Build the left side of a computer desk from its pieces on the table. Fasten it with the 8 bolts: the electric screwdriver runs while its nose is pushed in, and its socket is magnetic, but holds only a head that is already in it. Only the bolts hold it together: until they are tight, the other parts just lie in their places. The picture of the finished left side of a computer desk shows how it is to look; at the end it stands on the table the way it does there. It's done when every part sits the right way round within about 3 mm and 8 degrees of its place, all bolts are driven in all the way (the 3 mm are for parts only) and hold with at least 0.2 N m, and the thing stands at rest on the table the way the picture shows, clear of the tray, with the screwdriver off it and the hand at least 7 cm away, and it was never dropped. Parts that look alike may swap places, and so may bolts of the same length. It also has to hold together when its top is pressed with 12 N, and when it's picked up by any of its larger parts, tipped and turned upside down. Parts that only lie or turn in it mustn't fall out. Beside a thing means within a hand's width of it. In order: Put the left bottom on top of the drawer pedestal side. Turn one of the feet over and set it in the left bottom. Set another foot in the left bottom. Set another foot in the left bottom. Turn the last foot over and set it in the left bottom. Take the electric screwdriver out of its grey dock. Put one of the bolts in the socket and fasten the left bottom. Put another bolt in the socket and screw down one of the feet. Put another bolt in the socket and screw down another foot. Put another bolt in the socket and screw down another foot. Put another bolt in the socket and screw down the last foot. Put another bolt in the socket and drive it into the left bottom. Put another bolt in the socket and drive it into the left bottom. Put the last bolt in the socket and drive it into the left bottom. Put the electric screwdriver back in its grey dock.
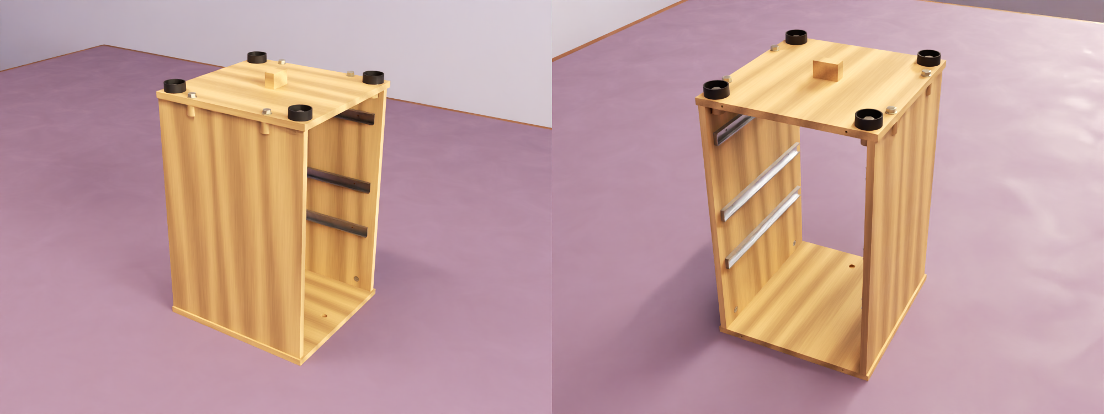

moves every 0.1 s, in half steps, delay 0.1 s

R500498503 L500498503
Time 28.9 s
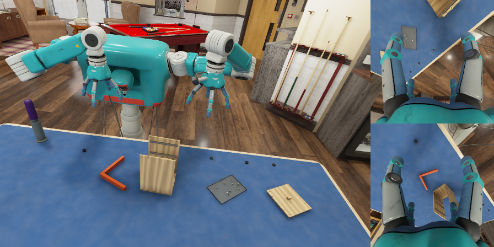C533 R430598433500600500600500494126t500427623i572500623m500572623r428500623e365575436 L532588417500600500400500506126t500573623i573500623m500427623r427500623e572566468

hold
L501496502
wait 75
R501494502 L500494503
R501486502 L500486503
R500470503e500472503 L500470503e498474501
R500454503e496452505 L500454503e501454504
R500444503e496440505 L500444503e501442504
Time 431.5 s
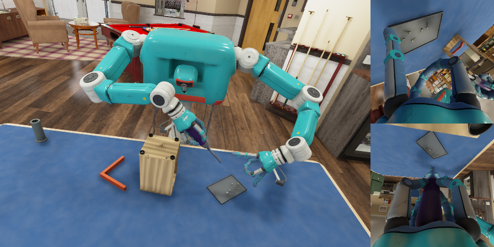C533 R527615400568572490555457572025t500481623i519500623m500519622r481500623e426589434 L576647395427568507479487403000t500504611i583500619m500495611r413500616e646589454

Rm499473484 L428502509
Rm499473484 L434496507
Rm499473484 L450492506
Rm499473484 L467492506i501500499
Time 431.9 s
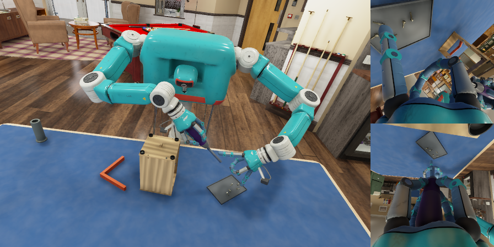C533 R527615400568572490555457572025t500481623i519500623m500519622r481500623e426589434 L560648397426567506479487403000t500504611i587500616m500495611r416500618e641592449

Rm499473484 L485492503
Rm499473484 L494494502
Rm499473484
Rm499473484
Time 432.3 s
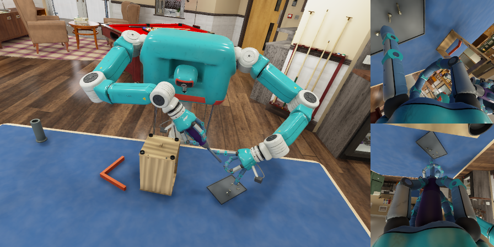C533 R527615400568572490555457572025t500481623i519500623m500519622r481500623e426589434 L557648397426567506479487403000t500504611i585500618m500495611r416500618e640592448

Rm499473484
Rm499473484
Rm499473484
Rm499473484 Lm500506496
Rm499473484
Rm499473484
Rm499473484
Rm499473484
Rm499473484
Rm499473484
Rm499473484
Rm499473484
Rm499473484
Rm499473484
Rm499473484
Rm499473484
Rm499473484
Rm499473484
Rm499473484
Rm499473484
Rm499473484
Rm499473484
Rm499473484
Rm499473484
Rm499473484
Rm499473484
Rm499473484
Rm499473484
Rm499473484 L500494503
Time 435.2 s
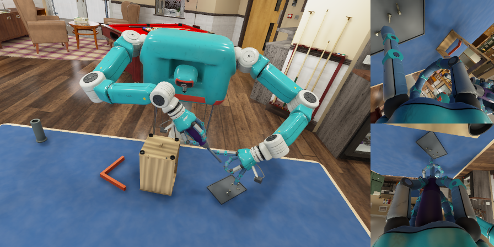C533 R527615400568572490555457572025t500481623i519500623m500519622r481500623e426589434 L557648397426567506479487403000t500504611i585500618m500495611r415500618e640592448

Rm499473484 L497488502
Ri471499482m499473484 L491480501
Ri471499482m499473484 L487478502
Ri471499482m499473484 L484478502
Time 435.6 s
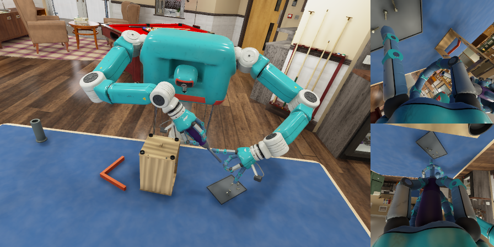C533 R527615400568572490555457572025t500481623i519500623m500519622r481500623e426589434 L556645397426567506479487403000t500504611i585500618m500495611r415500617e640592448

Ri471499482m499473484 L487482502
Ri471499482m499473484 L490484503
Ri471499482m499473484 L492488503
Ri471499482m499473484 L497490502
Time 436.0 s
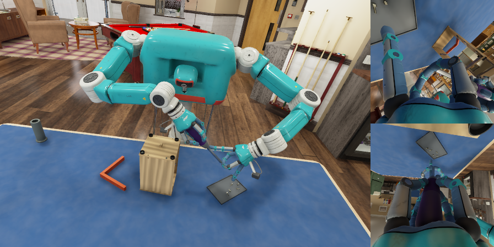C533 R527615400568572490555457572025t500481623i519500623m500519622r481500623e426589434 L553642397426567506479487403000t500504611i585500617m500495611r415500617e640590447

Ri471499482m499473484
Ri471499482m499473484 L498494501
Ri471499482m499473484
Ri471499482m499473484
